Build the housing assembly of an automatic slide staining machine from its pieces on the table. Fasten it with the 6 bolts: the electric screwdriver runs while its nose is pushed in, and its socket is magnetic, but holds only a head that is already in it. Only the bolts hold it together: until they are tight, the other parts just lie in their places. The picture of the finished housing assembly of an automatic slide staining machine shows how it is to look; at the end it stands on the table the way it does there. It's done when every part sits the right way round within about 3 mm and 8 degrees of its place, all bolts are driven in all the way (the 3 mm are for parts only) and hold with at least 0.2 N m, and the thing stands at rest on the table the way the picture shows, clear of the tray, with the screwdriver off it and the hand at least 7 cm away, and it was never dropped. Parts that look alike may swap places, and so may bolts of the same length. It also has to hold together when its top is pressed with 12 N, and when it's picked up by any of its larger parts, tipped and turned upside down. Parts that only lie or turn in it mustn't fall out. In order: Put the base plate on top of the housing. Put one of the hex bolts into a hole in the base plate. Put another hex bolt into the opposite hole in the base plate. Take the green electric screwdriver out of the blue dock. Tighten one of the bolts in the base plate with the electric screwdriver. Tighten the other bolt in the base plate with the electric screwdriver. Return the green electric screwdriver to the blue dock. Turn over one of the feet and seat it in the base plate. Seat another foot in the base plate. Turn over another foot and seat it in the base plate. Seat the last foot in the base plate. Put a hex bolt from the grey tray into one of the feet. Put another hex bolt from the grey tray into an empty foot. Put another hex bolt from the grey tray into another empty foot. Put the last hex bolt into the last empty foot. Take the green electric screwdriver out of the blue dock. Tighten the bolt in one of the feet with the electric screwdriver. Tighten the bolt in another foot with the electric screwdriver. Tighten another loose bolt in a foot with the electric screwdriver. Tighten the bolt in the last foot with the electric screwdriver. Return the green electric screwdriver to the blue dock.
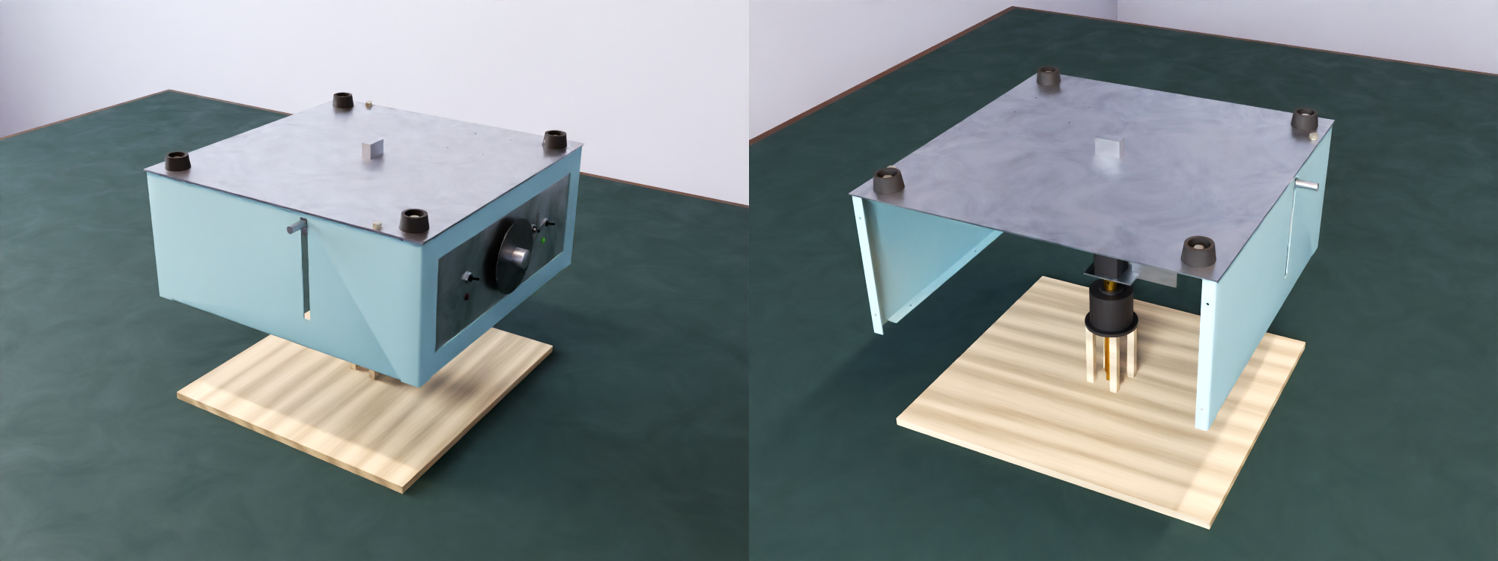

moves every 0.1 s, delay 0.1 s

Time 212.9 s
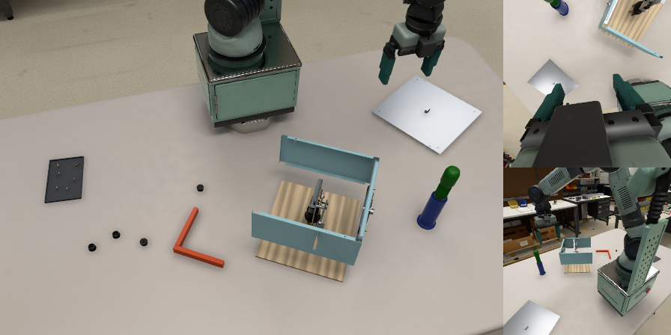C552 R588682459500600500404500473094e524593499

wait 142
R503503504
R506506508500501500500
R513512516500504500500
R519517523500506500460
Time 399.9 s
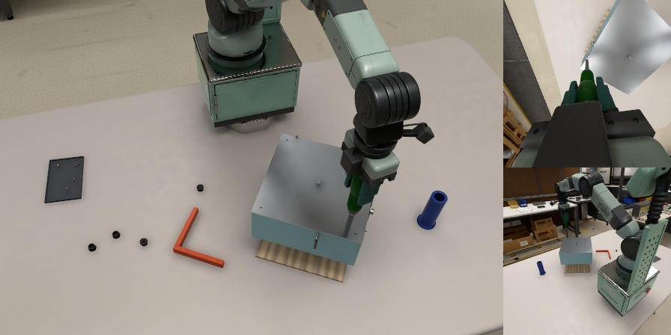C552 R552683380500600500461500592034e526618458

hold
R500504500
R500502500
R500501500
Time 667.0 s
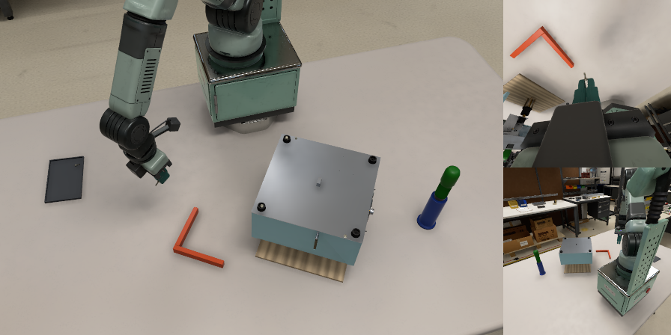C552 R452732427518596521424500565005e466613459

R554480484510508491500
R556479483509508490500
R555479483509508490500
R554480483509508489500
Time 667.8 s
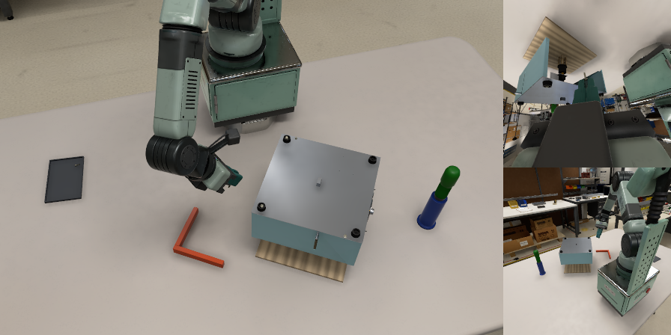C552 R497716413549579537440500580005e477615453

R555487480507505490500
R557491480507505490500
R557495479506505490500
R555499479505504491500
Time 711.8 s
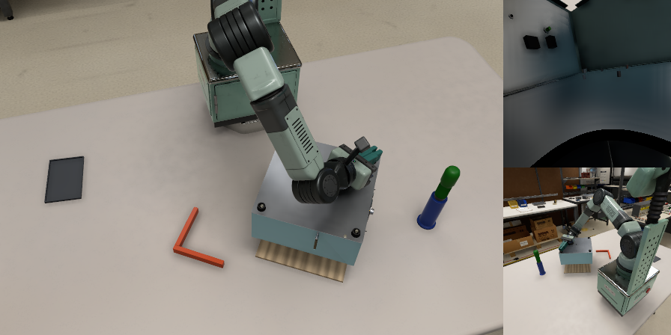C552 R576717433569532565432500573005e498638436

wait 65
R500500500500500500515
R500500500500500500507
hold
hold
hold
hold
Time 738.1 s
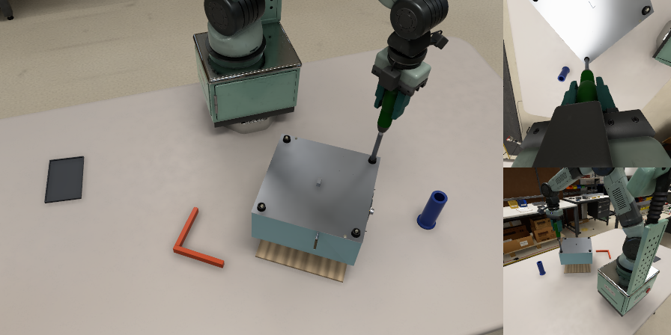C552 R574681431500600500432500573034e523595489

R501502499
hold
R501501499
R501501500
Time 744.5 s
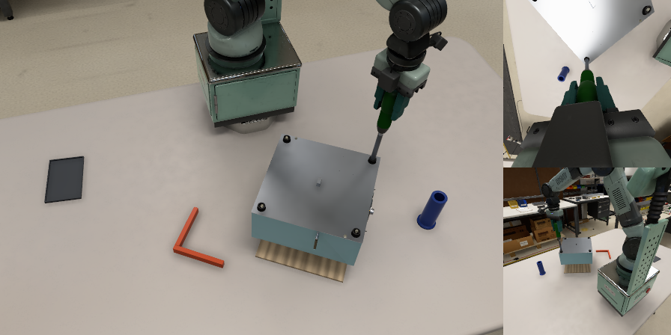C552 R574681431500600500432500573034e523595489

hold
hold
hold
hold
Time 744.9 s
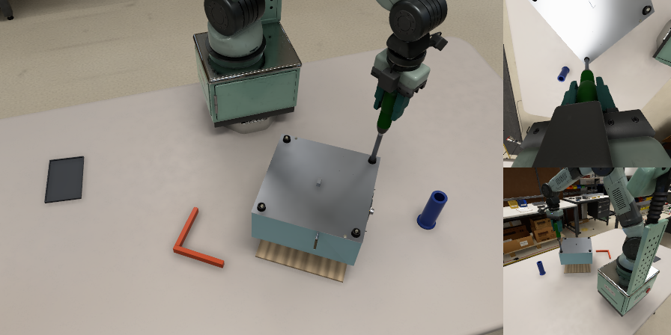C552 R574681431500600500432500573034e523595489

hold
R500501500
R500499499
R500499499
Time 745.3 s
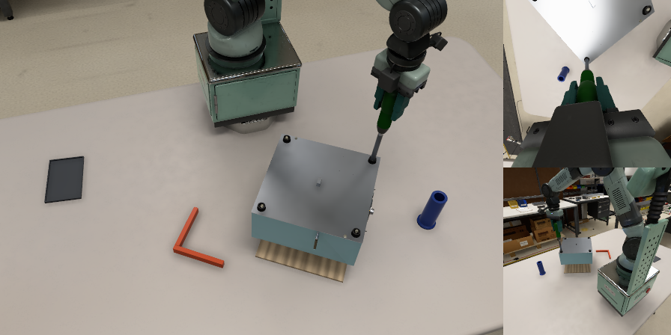C552 R574681431500600500432500573034e523595489

R500499499
hold
hold
hold
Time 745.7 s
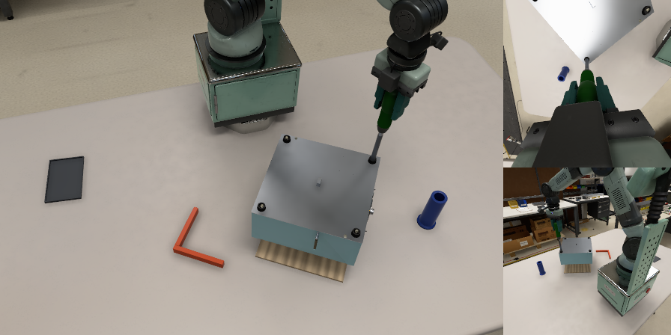C552 R574681431500600501432500573034e523595489

hold
hold
hold
hold
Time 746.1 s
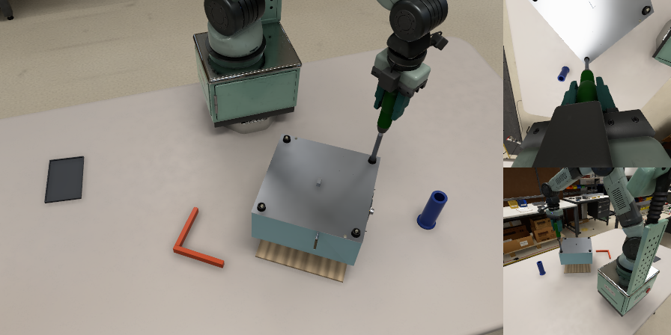C552 R574681431500600501432500573034e523595489

R500500500
R500502500
R500504500
R500505500
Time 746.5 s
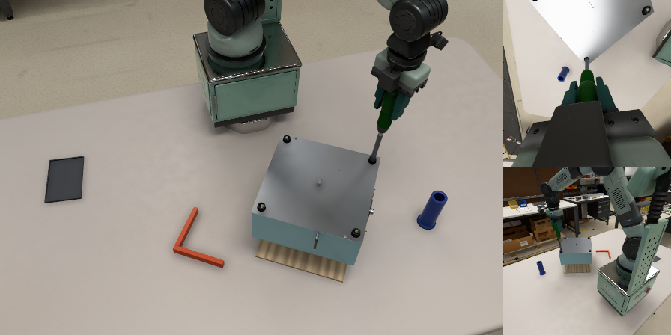C552 R574681431500600501432500573034e523595489

R500505500
hold
hold
hold
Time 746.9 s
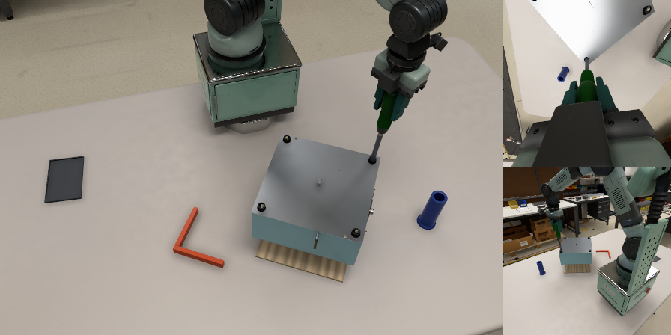C552 R574681431500600501432500573034e523596489

R500504500
hold
hold
R500504500
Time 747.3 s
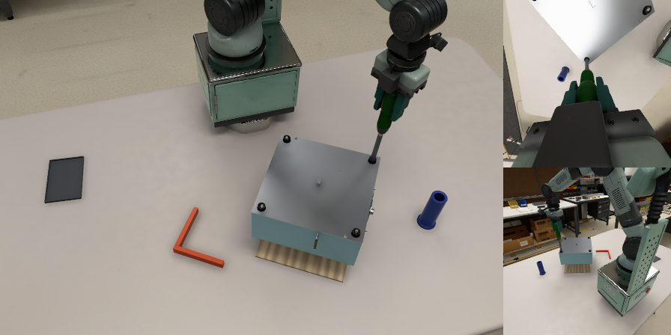C552 R574682431500600501432500573034e523596489

hold
hold
R500504500
hold
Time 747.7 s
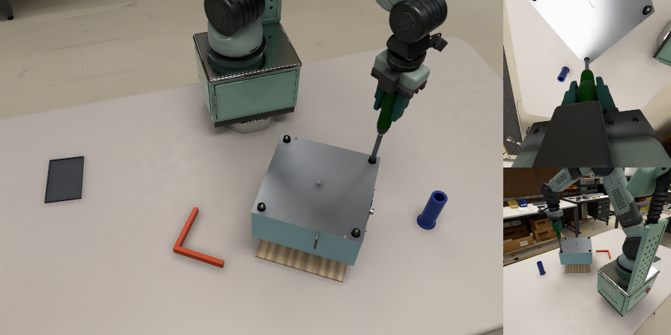C552 R574682431500600501432500573034e523596489

hold
R500504500
hold
hold
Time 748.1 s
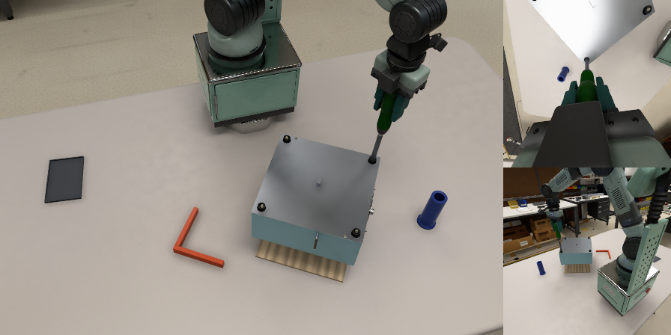C552 R574682431500600501432500573034e523596489

hold
hold
hold
hold
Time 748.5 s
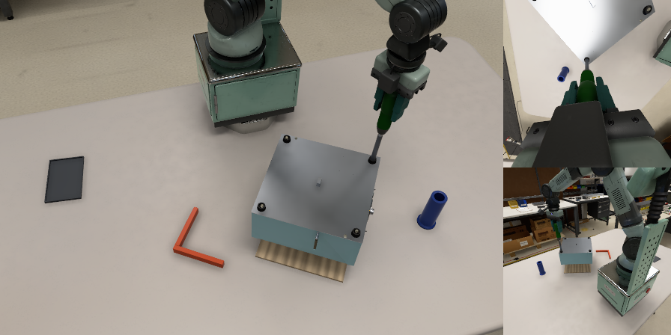C552 R574682431500600501432500573034e523596489

R499504500
hold
hold
R500504500499500500500
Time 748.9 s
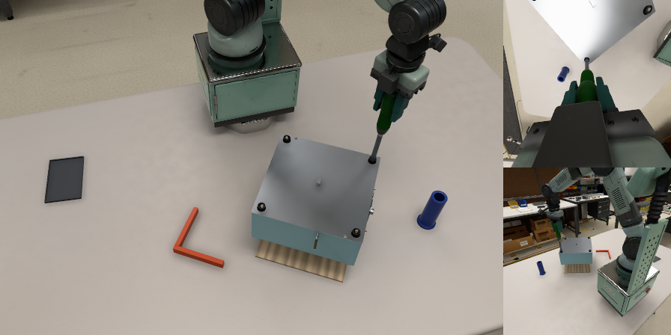C552 R574682431501600500432500573034e523596489

hold
hold
hold
hold
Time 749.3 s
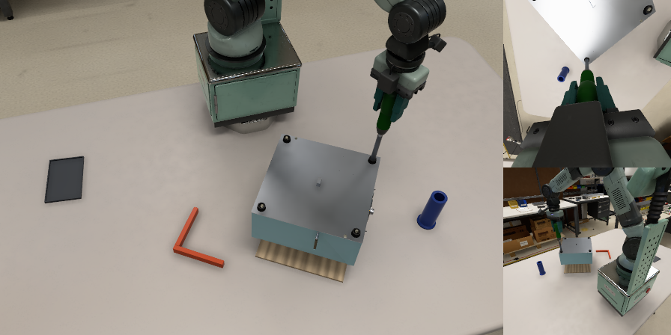C552 R574682431500600500432500573034e523596489

hold
hold
hold
R500502499
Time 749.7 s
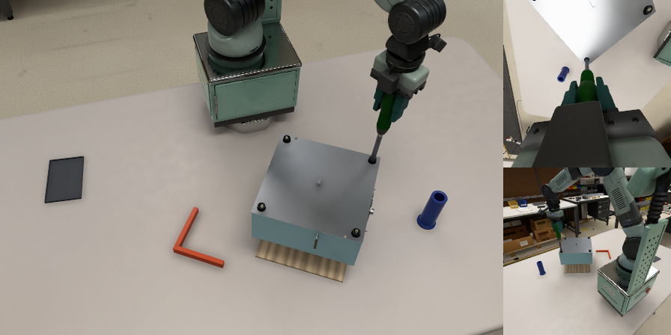C552 R574682431500600500432500573034e523596489

R500500499
R500500499
R500500499
hold
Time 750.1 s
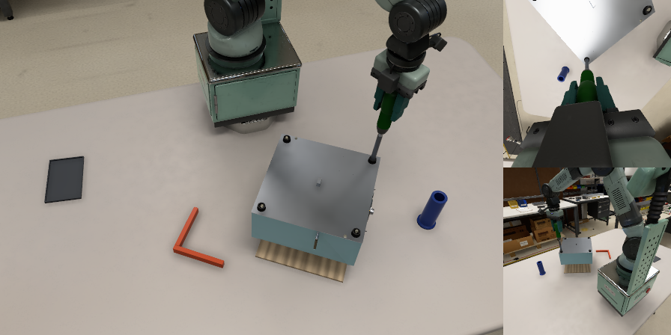C552 R574682431500600501432500573034e523596489

hold
hold
hold
hold
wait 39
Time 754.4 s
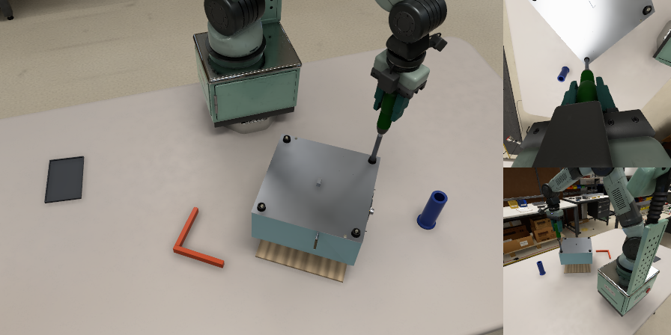C552 R574682431500600501432500573034e523596489

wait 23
R500500500
hold
R500498499
R500496499
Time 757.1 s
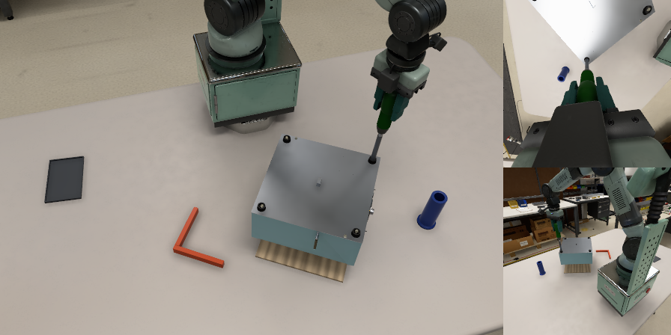C552 R574682431500600500432500573034e523595489

R499492499
R498486501
R492483503
R483482506
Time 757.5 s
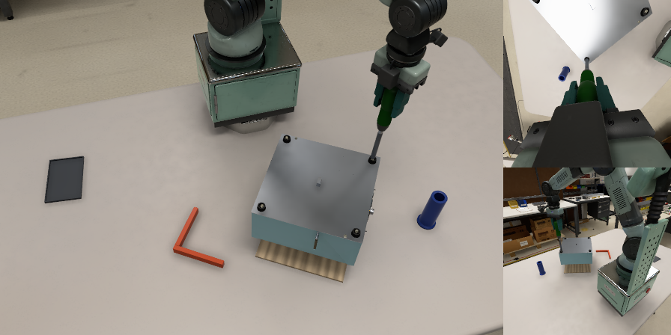C552 R573678431501600500432501573034e522595490

R471483508
R462485512
R455489515
R451494517
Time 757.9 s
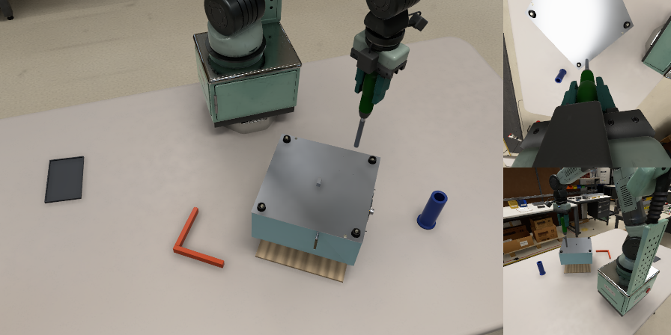C552 R561672435501600499432501573034e514590496

R449499518
R450503517
R454506514
R461508511
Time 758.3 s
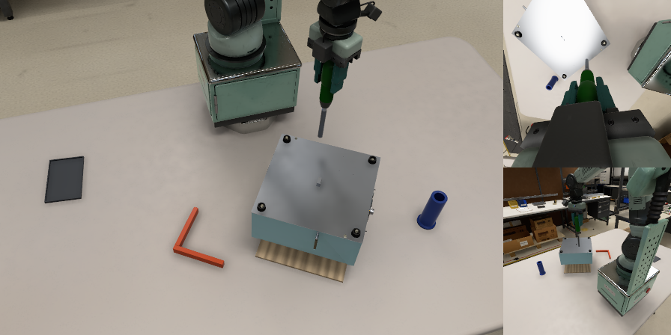C552 R540672442501600499432501573034e501586507

R472509509
R483508507
R491505504
hold
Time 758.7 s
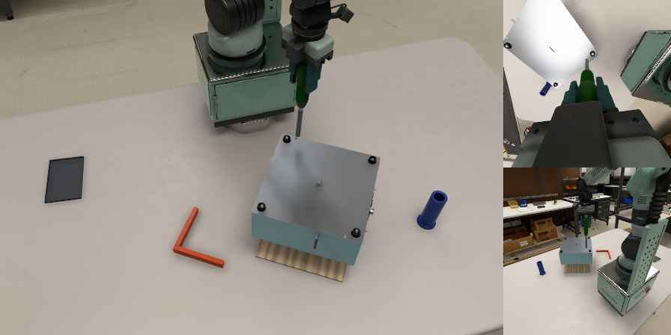C552 R530676446501600499432501573034e496585513

hold
R500499500
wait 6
R500499500501500500500
hold
hold
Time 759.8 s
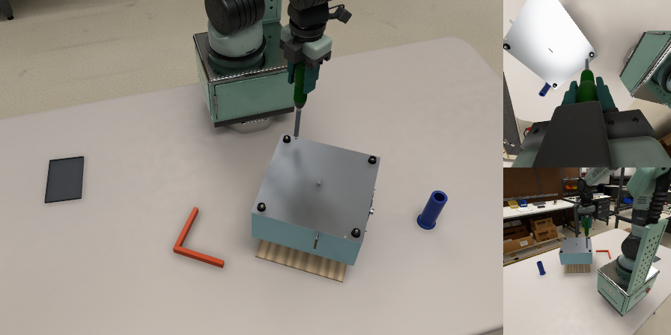C552 R529676446501600500432500573034e495585513

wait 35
R500500500
R498500501
R495501501
R490501502
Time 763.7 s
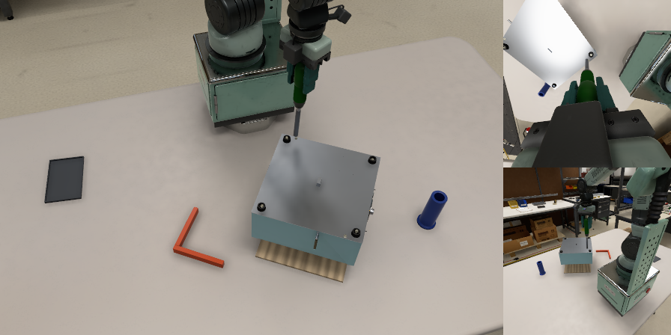C552 R529677446501600500432500573034e495585513

R488502503
R489503503
R493503503
R496503501
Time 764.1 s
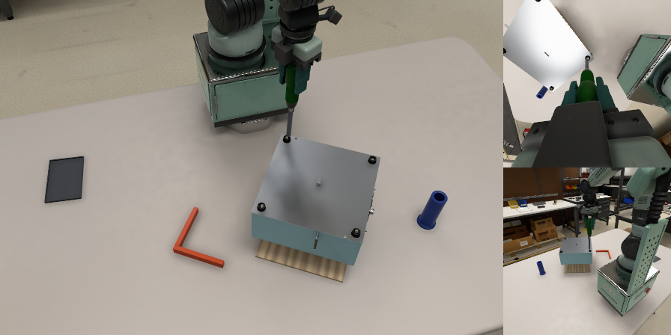C552 R525678447501600500432500573034e494585514

R498503500
R500503500
R500503501
R501502501
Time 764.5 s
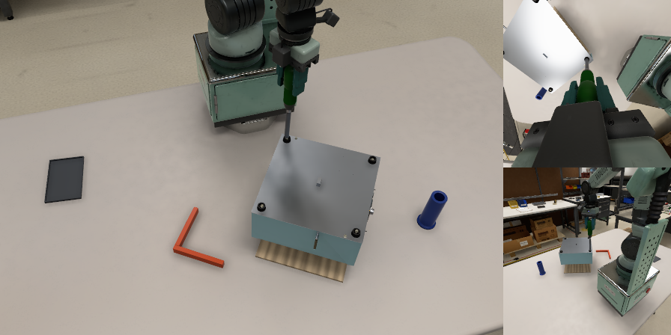C552 R524680447501600500432500573034e494585514

R500502500
R501503500
R500504500
hold
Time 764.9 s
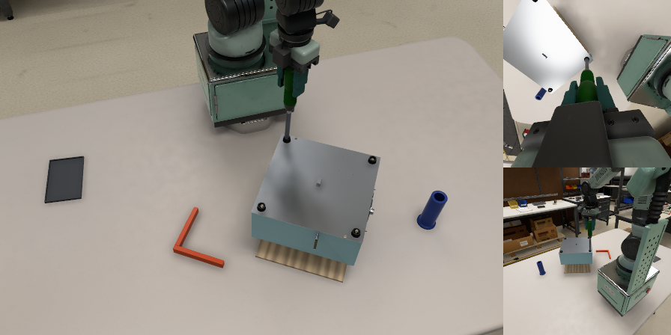C552 R524680447500600501432500573034e494585514

R500503500
R500503500
R499501499
hold
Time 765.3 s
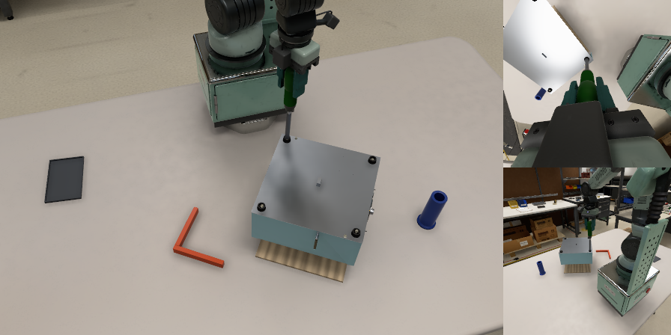C552 R524681447501600501432500573034e494585514

R500501499
hold
R501501500
hold
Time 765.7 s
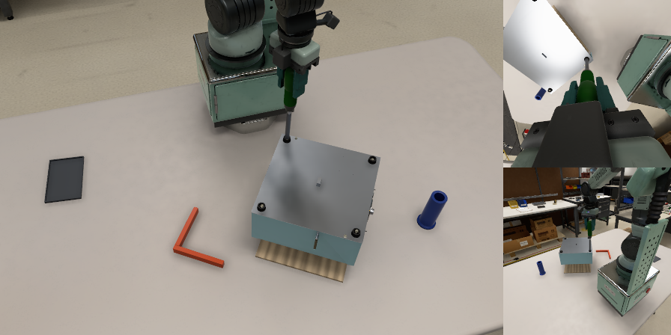C552 R524681447501600501432500573034e494585513

R500501501
hold
R499501501
hold
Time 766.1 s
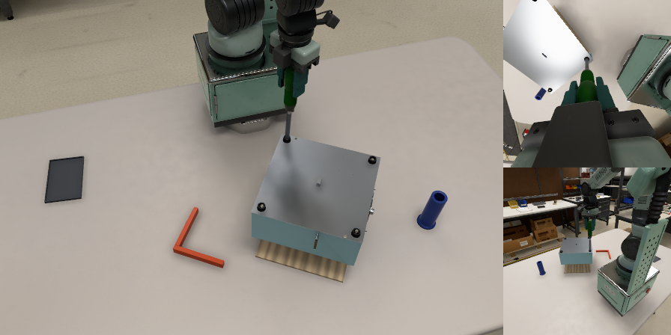C552 R524681448501600501432500573034e494585514

R498502500
R499502499
hold
R500500499
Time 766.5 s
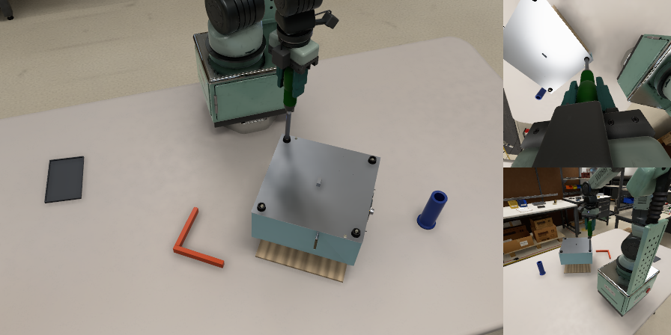C552 R524681447501600501432500573034e494585514

R501500500
R501499500
hold
R500498500
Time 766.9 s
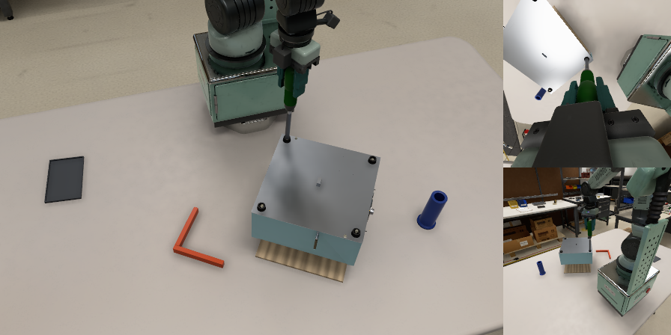C552 R524680447501600501432500573034e494585514

hold
R500498500
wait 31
R500500500
R500501500
hold
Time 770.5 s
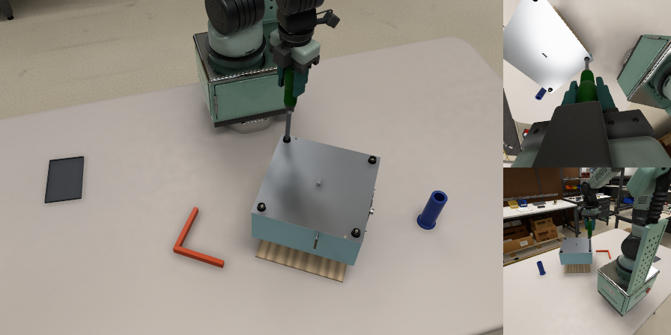C552 R524680447501600500432500573034e494585514

R500500500
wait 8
R500501500
R500503500
R500504500
R500504500
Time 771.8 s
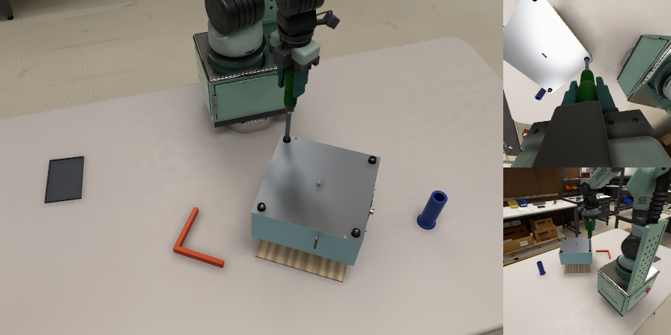C552 R524681447501600501432500573034e494585514

R500504500
hold
hold
hold
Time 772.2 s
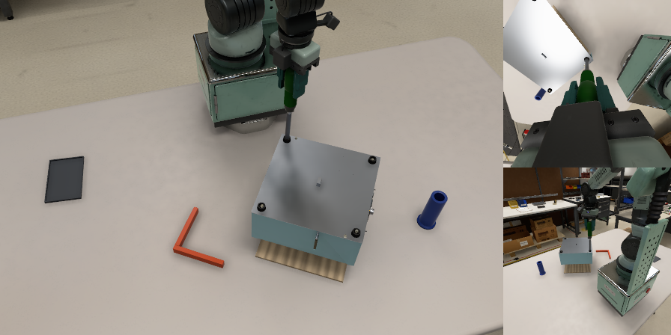C552 R524681447501600501432500573034e494585513

hold
hold
R500503500
hold
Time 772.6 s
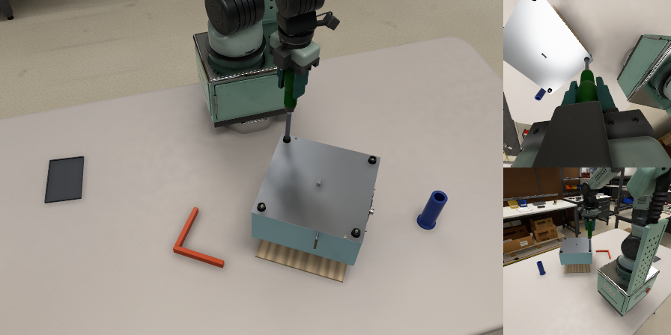C552 R524681447501600501432500573034e495585513

hold
R500501500
R500499500
R500499500
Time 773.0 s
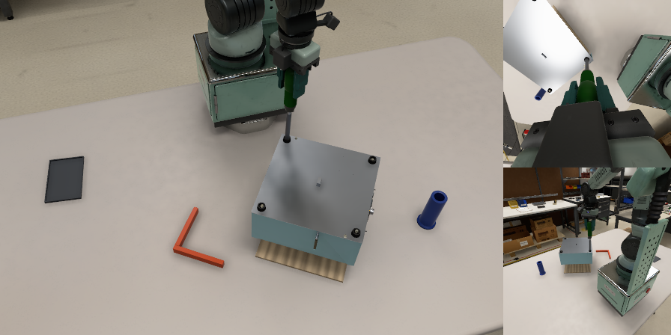C552 R524681447501600501432500573034e495585513

R500499500
hold
hold
hold
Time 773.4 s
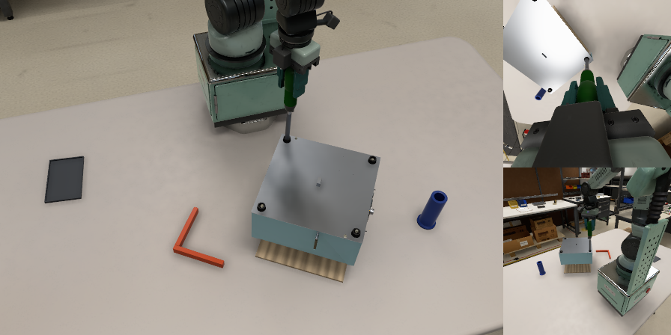C552 R524681447501600501432500573034e494585514

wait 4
R500500500
R500502500
R500504500
hold
R500504500
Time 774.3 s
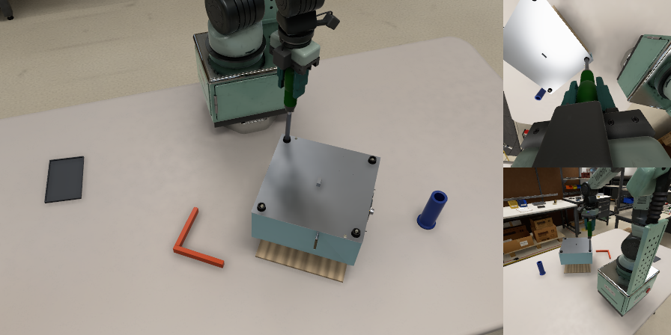C552 R524681447501600501432500573034e494585513

R500504500
hold
hold
hold
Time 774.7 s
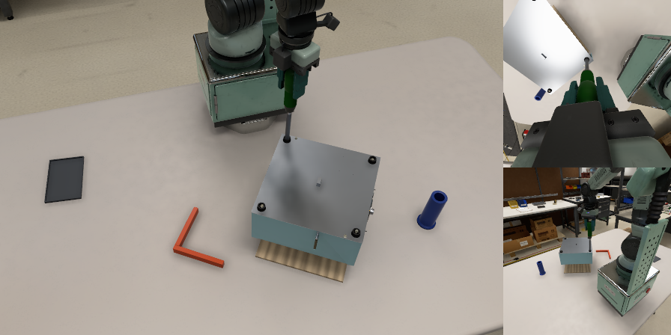C552 R524682447501600501432500573034e495585513

hold
R500503501
hold
hold
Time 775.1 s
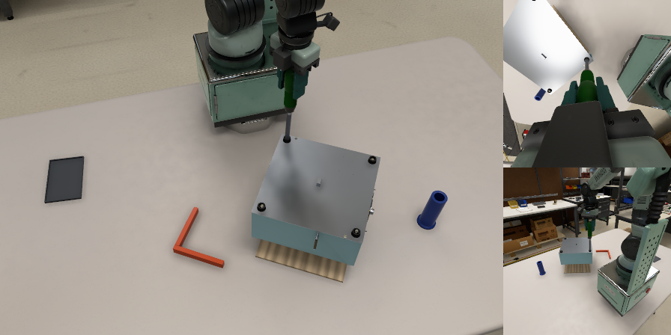C552 R524682447501600501432500573034e495585513

R499503500
hold
R499504500
R500504500
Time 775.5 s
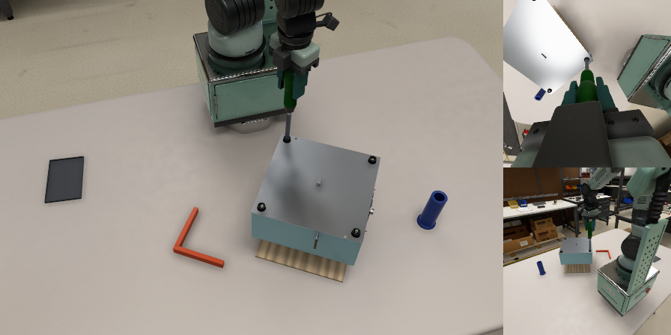C552 R524682447501600501432500573034e495585513

hold
hold
R500503501499500500500
hold
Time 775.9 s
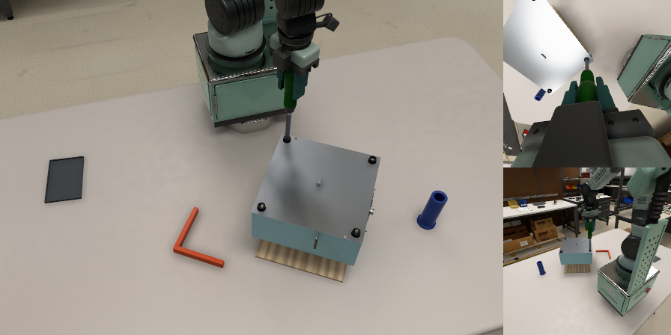C552 R524682447501600501432500573034e495585513

R500503500
hold
hold
R500503500
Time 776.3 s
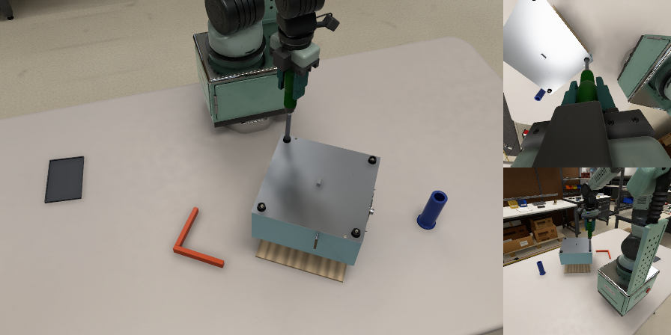C552 R524682447501600501432500573034e495585513

hold
hold
R500504501
hold
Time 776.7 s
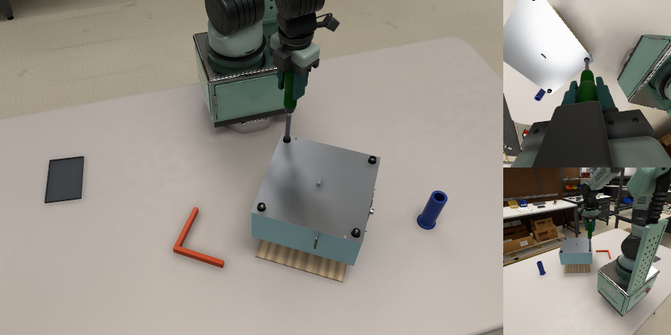C552 R524682447501600501432500573034e495585513

hold
hold
hold
hold
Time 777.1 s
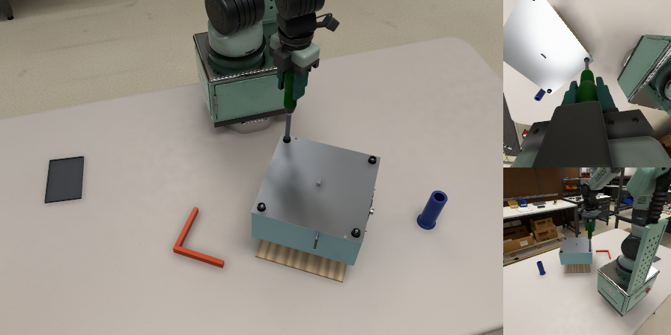C552 R524682448501600500432500573034e495585513

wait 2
R500502501
R500501501
R500500500
R500499500
hold
